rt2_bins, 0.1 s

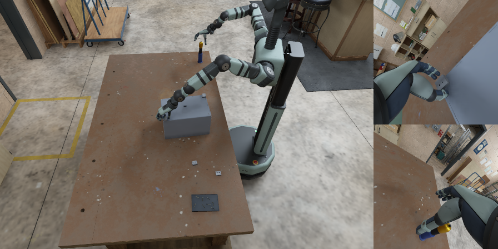R 543 -359 274, 17 16 -97, 96 -27 13, 81, tips 13 -10 103, 18 89 104, 3 89 105, -11 90 102. L 629 466 198, 0 2 -100, -93 -37 -1, 39, tips 13 -13 105, 20 -64 106, 5 -64 105, -9 -35 53. Base. Camera 292 1410 1251, 13 -65 -75, -98 -20 0

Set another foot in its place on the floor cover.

0 128 128 128 128 128 128 0 128 128 128 128 128 128 128 128 128 128 128 128 128 128 129 128 128 128 135 128 128 128 128 128 128 128 128 128 128 128 128 128 128 128
